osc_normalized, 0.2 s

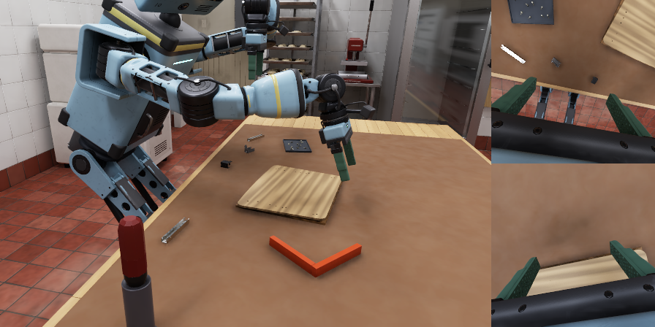R 731 -308 97, 34 -6 -94, -17 -99 0, 110. L 431 -27 289, 0 0 -100, 0 -100 0, 110. Base. Camera 662 -1217 426, -20 92 -35, 98 22 2

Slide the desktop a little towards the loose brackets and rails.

[0.000, 0.001, -0.028, 0.000, 0.000, 0.000, -1.00, 0.000, 0.000, 0.000, 0.000, 0.000, 0.000, -1.00, 0.000, 0.000, 0.000]
